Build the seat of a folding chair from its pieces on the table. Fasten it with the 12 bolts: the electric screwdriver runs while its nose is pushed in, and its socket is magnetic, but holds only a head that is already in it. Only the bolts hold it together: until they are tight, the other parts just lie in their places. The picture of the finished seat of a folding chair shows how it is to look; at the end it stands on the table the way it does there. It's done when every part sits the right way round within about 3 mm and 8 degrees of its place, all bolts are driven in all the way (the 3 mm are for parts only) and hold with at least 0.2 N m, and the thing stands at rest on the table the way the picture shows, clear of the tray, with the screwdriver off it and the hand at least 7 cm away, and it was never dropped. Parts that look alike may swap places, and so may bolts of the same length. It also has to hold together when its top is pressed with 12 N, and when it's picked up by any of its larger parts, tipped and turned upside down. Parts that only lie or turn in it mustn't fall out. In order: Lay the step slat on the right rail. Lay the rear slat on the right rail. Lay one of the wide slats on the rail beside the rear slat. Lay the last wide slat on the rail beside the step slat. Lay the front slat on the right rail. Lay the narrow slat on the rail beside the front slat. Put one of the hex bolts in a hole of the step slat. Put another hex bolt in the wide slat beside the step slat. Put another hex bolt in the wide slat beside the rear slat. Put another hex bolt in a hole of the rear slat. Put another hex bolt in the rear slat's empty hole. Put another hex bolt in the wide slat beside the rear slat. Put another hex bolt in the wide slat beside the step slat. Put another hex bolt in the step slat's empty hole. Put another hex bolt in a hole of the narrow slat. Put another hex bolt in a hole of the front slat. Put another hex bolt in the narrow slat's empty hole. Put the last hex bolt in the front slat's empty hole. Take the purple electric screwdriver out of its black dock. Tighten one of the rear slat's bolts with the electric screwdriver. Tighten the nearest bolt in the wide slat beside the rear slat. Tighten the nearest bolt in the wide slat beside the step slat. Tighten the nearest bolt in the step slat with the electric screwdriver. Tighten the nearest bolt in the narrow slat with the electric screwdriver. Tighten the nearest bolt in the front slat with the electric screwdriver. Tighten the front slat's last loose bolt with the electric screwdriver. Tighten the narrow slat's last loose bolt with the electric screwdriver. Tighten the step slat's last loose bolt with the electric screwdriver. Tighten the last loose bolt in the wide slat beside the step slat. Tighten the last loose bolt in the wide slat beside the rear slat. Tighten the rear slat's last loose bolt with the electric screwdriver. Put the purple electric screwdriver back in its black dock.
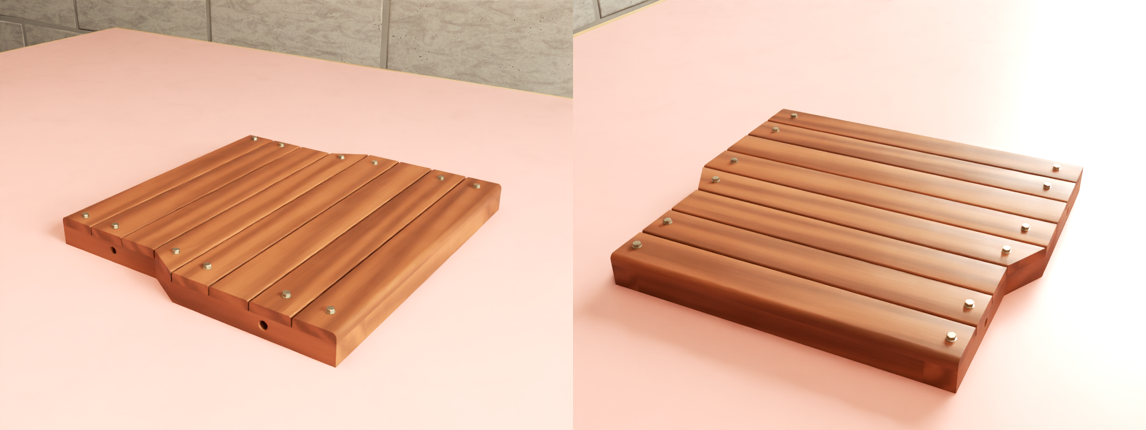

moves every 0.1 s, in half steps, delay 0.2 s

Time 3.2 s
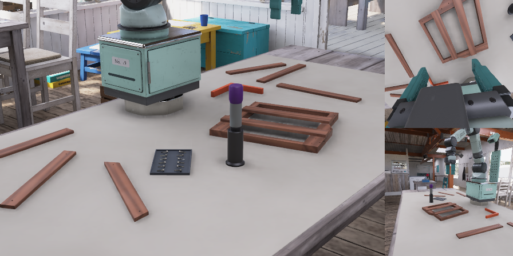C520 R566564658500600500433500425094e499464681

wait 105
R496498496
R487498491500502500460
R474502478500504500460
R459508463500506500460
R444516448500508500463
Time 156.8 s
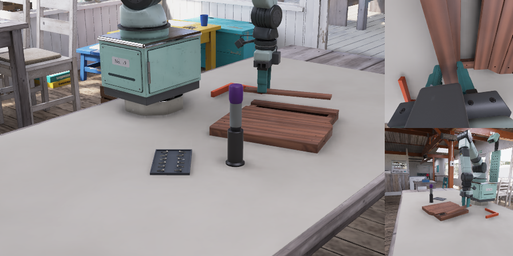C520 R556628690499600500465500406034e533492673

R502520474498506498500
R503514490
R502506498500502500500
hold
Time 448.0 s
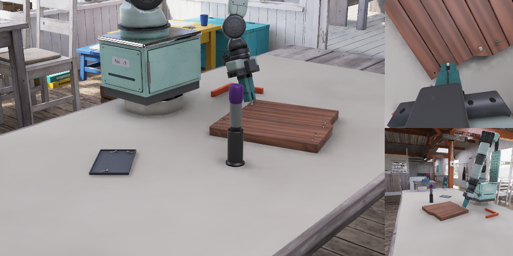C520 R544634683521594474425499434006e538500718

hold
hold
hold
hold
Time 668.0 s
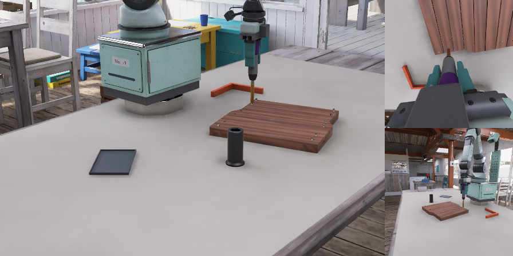C520 R546605681500600500453500412035e513471687

hold
hold
hold
R500506500
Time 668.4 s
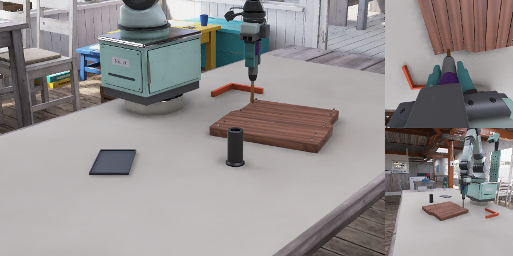C520 R546605681500600500452500412035e514471687

hold
hold
R500506498
hold
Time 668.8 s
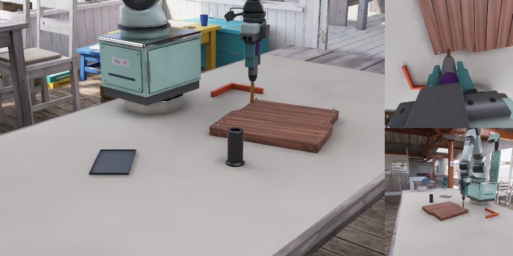C520 R546605682500600500452500412035e514472687

hold
hold
hold
hold
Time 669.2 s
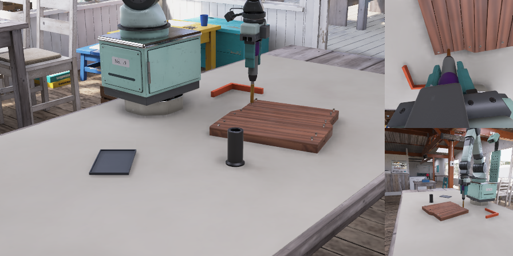C520 R546605681500600500452500412035e514472686

hold
R500506500
hold
hold
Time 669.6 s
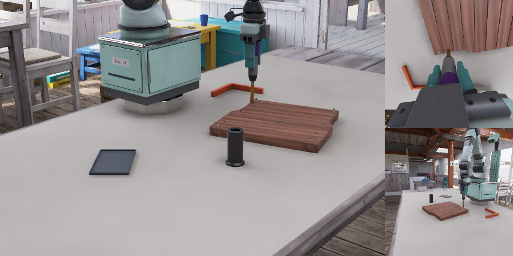C520 R546605681500600500452500412035e514472686

hold
R500506500
hold
hold
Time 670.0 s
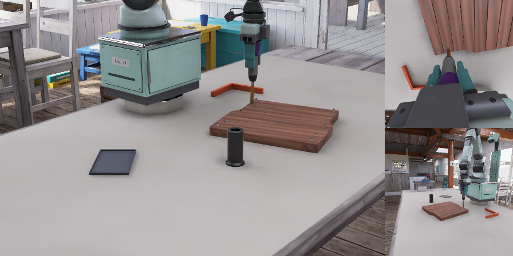C520 R546606681500600500452500412035e514472687

hold
R500506498
hold
hold
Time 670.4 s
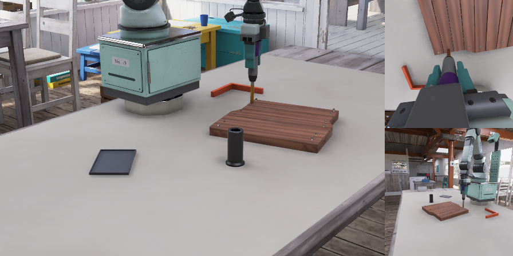C520 R546606682500600500452500412035e514472687

R500506500
hold
hold
hold
